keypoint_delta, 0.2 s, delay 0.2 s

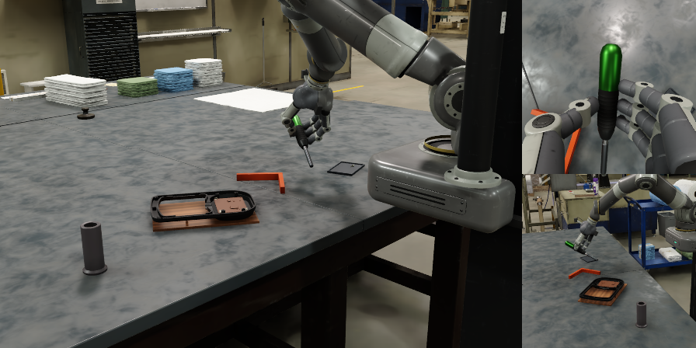R 114 413 1744, -20 85 48, 96 9 25, 24, tips 0 -26 175, 30 21 178, 0 21 178, -30 21 178. Base. Camera 542, 0 30 95, 100 1 0

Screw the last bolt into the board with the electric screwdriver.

R545498533547503518520499496t500521492i500487495m500487495r500487495
